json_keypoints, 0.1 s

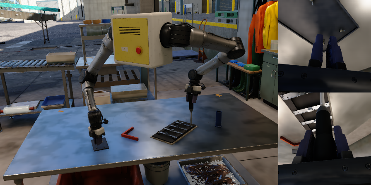R 349 -100 216, -26 1 -96, 0 -100 0, 34. L -217 206 43, 5 1 -100, 6 -100 -1, 10. Base. Camera -1060 -1007 819, 68 67 -31, 69 -72 -5
{"right": {"points": [380.1, -100.6, 331.8, 348.7, -72.7, 216.1, 348.5, -127.2, 215.9]}, "left": {"points": [-222.9, 205.3, 162.4, -216.4, 191.2, 42.5, -218.4, 221.5, 42.7]}, "base": [0.0, 0.0, 0.000]}

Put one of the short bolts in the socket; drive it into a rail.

{"right": {"points": [377.7, -100.7, 327.8, 346.4, -89.8, 212.0, 346.3, -110.1, 211.9]}}
